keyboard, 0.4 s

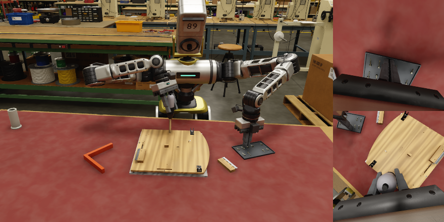R 24 481 1064, 31 90 -30, -69 0 -72, 33. L 345 613 990, 0 100 0, 94 0 34, 2. Base. Camera 628, 0 42 91, 100 0 0

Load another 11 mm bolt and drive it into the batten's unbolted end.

R> d1 r11 w1 q3 x9 L> r8 x2
